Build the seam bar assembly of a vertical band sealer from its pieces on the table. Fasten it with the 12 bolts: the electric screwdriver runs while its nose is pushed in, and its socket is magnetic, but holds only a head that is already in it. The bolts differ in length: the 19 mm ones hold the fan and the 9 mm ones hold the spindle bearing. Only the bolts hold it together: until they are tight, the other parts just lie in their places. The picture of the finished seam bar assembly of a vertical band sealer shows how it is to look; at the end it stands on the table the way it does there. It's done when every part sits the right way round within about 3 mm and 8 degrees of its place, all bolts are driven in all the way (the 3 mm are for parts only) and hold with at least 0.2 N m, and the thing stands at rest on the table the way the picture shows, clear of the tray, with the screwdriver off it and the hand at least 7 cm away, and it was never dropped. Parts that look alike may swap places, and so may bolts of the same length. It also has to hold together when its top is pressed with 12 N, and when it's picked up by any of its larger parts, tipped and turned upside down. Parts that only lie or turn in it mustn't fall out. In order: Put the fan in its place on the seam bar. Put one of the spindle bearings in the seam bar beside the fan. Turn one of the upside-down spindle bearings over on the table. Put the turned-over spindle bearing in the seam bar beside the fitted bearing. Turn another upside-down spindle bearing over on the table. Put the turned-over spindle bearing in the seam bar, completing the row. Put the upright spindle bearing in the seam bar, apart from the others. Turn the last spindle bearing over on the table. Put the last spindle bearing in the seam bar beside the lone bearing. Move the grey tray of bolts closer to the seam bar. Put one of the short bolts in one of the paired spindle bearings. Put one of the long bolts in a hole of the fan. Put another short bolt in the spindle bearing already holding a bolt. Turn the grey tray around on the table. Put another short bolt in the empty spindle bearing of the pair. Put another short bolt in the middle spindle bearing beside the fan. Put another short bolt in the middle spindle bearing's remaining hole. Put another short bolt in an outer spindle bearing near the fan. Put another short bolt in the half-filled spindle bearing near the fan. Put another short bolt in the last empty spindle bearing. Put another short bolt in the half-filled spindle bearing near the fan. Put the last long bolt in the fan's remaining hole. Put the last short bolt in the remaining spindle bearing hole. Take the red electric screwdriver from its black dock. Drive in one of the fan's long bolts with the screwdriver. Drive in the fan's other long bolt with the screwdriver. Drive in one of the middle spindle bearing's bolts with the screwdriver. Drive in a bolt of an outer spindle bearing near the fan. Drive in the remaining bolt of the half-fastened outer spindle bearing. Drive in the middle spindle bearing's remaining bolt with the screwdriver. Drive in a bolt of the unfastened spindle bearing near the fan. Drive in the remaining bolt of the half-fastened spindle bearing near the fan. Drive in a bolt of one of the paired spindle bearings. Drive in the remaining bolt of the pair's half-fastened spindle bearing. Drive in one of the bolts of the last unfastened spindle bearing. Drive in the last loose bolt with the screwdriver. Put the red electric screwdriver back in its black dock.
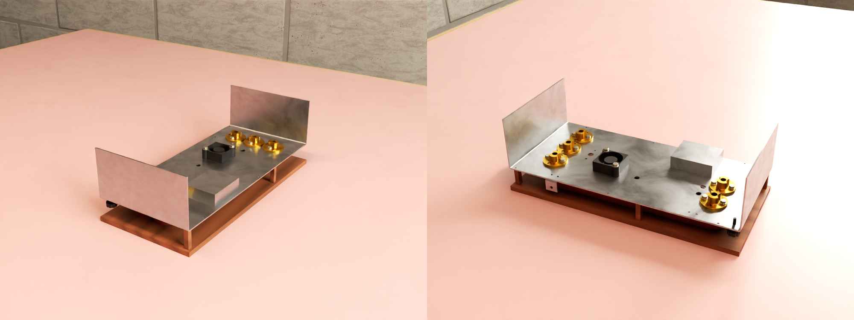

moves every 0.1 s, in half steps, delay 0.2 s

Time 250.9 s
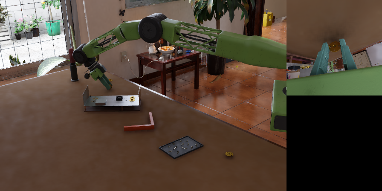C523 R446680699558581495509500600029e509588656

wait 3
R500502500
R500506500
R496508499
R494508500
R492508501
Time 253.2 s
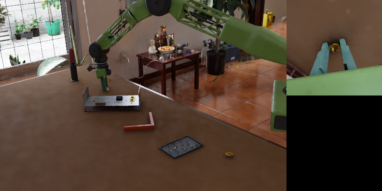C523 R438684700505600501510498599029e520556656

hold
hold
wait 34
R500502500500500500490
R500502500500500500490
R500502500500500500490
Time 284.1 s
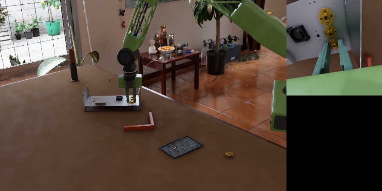C523 R477675636502600497600498496021e532513620

R498468511500502500500
R491468524500506500500
R484474541500508500500
R476482561500512500500
R473490575500514500503
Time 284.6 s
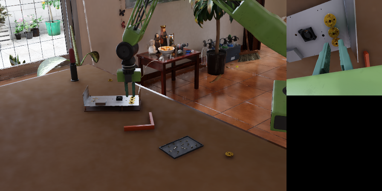C523 R476668641501600497600498493021e536509622

R467500583500516500500
R465508588500518500500
R465512594500518500500
R465510596501518502500
R466508598501518502500
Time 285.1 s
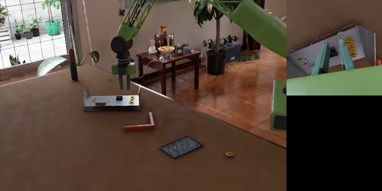C523 R467668664502600496598498478024e534516635

R466508598500518500500
R467510600500518500500
R464510599503518501500
R465510596503518501500
R467508594501518502500
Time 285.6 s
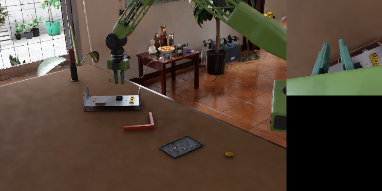C523 R459670690501600496592498462024e532529651

R469510595500518500500
R467510596500518500500
R463510597501518502500
R463510595503518501500
R466512592503518501500
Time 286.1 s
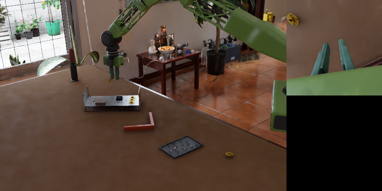C523 R450672715500600496585498447024e530545665

R469514582500516500500
R476516572500512500500
R480518553501510502500
R486518532
R493514517503504501500
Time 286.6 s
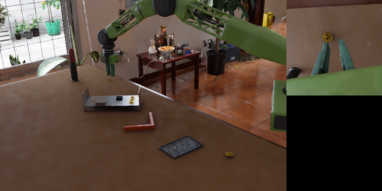C523 R443676736500600496577498436024e528565676

R498510507502502499500
R499504503
R500502500
hold
hold
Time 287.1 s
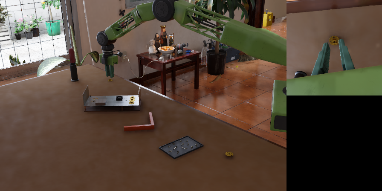C523 R442678738499600497576498435024e527568677

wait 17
R500500500500500500503
R500504500500500500503
R498508501500500500503
R498516501500500500503
R500518500500500500503
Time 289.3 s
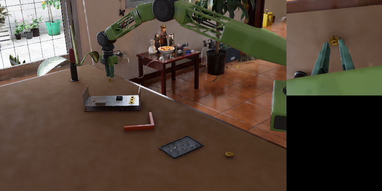C523 R442679738499600497576498435024e527569677

R500518500500500500503
R500514500500500500495
R500512500
hold
R500502500500500500505
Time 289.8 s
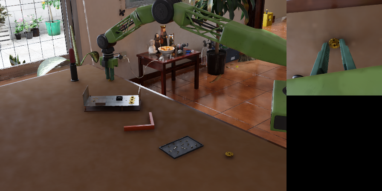C523 R442682738499600497576498435027e527571677

R500500500500500500490
hold
R500500500500500500477
hold
hold
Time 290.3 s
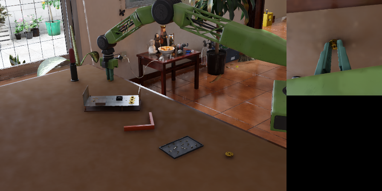C523 R442683738499600497576498435012e526572677

hold
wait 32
R499498498
R499494498
R499490498
R499488496500502500500
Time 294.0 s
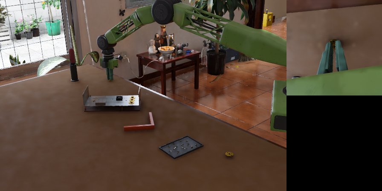C523 R442683738499600497576498435009e527571677

R499484490500508500500
R498482482500514500500
R497480473500522500500
R496482463500528500500
R496480457500532500500
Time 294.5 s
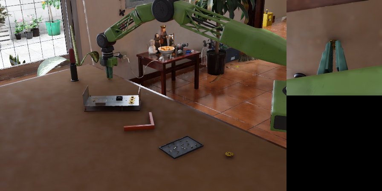C523 R441679735499600497571498429009e527566675

R496482453498536501500
R497486454498538501500
R495486453500536500500
R494486451499536498500
R492486452499538498500
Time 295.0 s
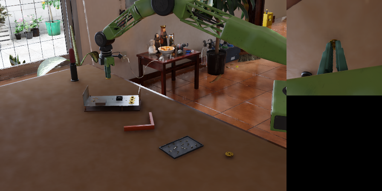C523 R440675725498600497548499412009e526559669

R495484453500538500500
R494486451500536500500
R494488451500536500500
R495490453500538500500
R495490453498538501500
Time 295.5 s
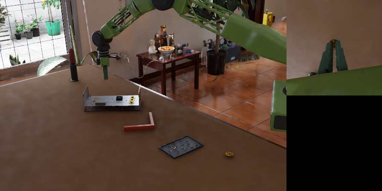C523 R438671711497600498513499401009e524550660

R494492451498536501500
R494492451500538500500
R493490449500538500500
R495492449500538500500
R493494449499536498500
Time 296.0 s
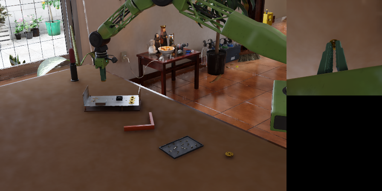C523 R437669698497600499477498403009e523544652

R494494451499536498500
R494494451500538500500
R496494451500538500500
R496494451500538500500
R493496449500536500500
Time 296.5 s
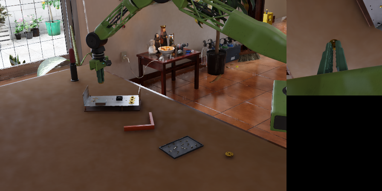C523 R435667684497600500445499416009e522540644

R493496449500536500500
R494496451500538500500
R494496451498538501500
R495496449498536501500
R498498450500538500500
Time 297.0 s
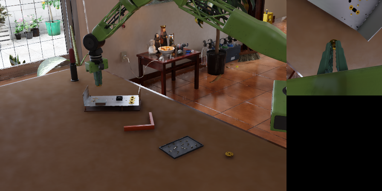C523 R434666671497600502420499440009e521537636

R495500449500538500500
R493504449500536500500
R494506451500536500500
R495504453500536500500
R493504454500536500500
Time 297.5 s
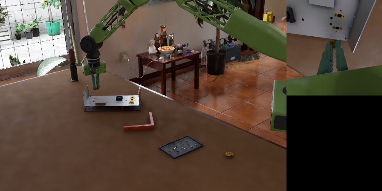C523 R432666657498600502404499471009e519534628

R495508460500532500500
R495514466500526500500
R495516474500520500500
R497516484500514500500
R499512492
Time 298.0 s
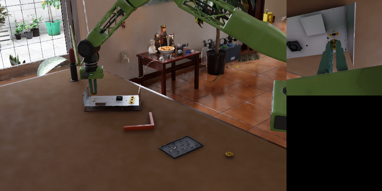C523 R431668646499600503400499499009e517535622

R501510497498502501500
hold
hold
R500500500
hold
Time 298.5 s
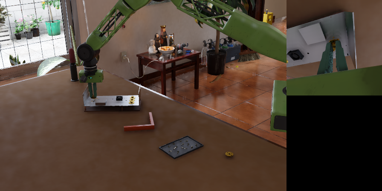C523 R431671645499600502400499504009e516536622

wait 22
R498504501
R499508503
R499514503
R500516500
R501516497
